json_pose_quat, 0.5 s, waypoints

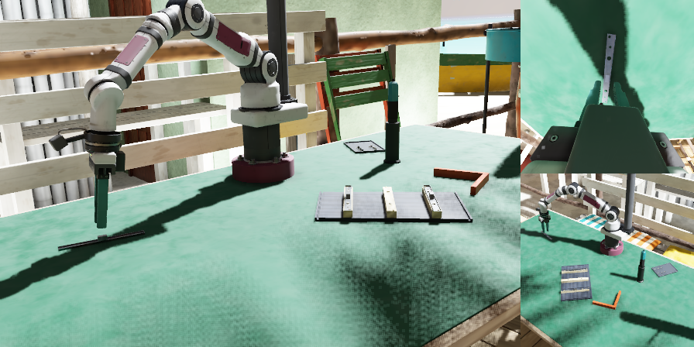R 163 -518 46, -3 -14 -99, 98 -22 0, 24. Camera 1165 -851 396, -78 56 -26, 60 80 -5
{"arm": {"position": [0.163, -0.518, 0.046], "rotation": [0.045, 0.779, 0.623, -0.058], "gripper": 0.024}}

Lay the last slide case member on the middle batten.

{"arm": {"position": [0.162, -0.519, 0.019], "rotation": [0.050, 0.779, 0.622, -0.062]}}
